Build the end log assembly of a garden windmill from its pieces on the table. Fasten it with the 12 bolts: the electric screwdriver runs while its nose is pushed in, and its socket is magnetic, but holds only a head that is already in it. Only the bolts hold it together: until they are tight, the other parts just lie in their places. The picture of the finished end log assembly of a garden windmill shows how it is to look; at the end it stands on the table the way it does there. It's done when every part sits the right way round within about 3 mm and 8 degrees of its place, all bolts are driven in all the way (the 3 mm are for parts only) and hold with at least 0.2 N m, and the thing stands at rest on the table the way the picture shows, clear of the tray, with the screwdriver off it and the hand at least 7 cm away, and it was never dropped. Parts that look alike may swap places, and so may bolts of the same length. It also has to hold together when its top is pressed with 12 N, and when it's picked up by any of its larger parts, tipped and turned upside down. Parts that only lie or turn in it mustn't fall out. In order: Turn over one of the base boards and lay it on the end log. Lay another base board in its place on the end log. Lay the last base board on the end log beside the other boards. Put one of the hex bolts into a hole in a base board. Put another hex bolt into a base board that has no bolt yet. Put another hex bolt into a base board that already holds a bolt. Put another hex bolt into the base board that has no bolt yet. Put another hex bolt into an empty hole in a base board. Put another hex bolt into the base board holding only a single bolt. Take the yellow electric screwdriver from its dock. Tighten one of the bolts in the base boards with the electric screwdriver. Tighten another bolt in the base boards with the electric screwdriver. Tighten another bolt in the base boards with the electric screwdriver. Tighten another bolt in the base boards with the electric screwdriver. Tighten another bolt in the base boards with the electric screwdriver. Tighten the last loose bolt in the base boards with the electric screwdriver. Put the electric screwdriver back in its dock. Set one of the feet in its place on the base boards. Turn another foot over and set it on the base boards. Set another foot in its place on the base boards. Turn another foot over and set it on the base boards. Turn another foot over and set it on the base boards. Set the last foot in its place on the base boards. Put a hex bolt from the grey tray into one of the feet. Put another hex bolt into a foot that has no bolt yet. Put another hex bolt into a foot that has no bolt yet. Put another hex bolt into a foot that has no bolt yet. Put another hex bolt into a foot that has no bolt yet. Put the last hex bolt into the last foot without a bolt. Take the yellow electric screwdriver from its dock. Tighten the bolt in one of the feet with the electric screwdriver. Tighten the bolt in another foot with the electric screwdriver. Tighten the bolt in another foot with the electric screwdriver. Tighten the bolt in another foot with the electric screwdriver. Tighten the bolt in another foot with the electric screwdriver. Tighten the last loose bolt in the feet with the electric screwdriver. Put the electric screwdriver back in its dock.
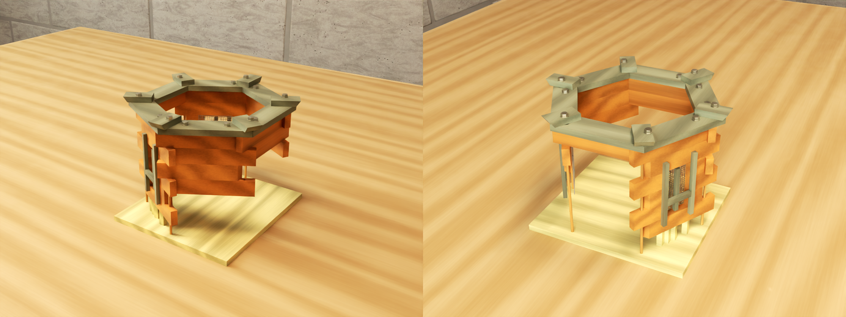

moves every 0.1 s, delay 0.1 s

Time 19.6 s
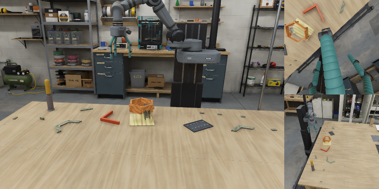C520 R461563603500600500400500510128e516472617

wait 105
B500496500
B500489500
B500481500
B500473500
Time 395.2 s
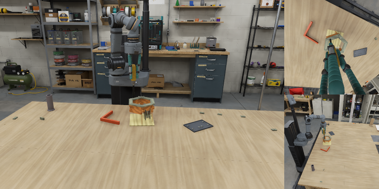C520 R486584563500600498555502584031e457506615

hold
hold
R499506500501500501490
R499506500501500501490
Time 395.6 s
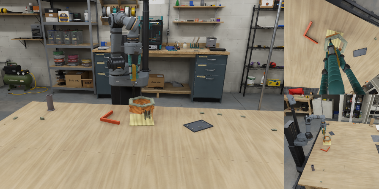C520 R486585563501600498555501584030e457506615

R499506500501500501490
hold
hold
hold
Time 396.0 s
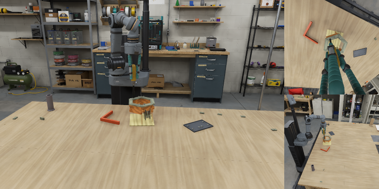C520 R486585563500600498554501584030e457506615

hold
hold
hold
hold
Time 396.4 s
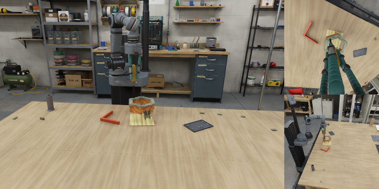C520 R486585563500600498554501584030e457506615

hold
hold
R499506500
R499508500
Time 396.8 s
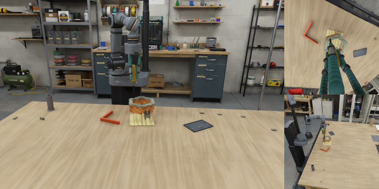C520 R486585563500600498554501584030e457506615

hold
R499509500
hold
hold
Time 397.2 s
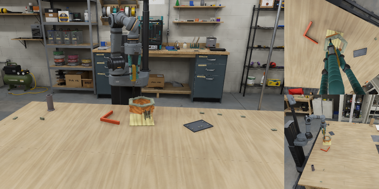C520 R486585563500600498555501584030e457506615

hold
hold
hold
hold
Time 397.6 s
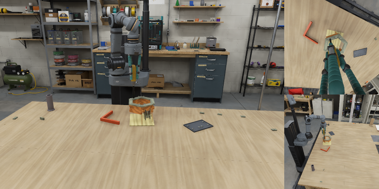C520 R486585563500600498555501584030e457506615

hold
R499509500
hold
hold
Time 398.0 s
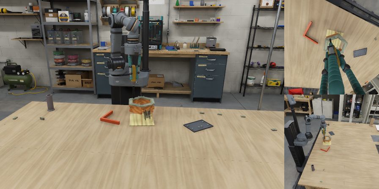C520 R486586563500600498555501584030e457506615

hold
hold
hold
hold
